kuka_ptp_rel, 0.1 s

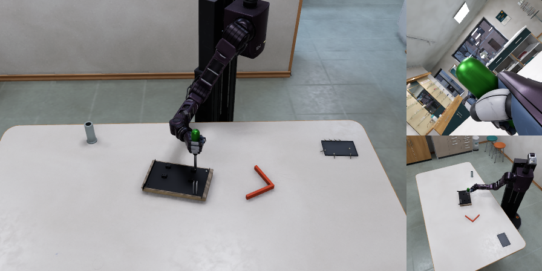R joints -24 16 79 84 122 -50 -3, 196 -593 203, 98 19 8, 18 -98 12, 0, tips 30 55 86, 17 31 59, 5 29 59, -7 25 55, -18 25 54. Torso joints 686. Base. Camera 819 -1646 1328, -39 64 -66, 85 53 1

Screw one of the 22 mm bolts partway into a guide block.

; hold
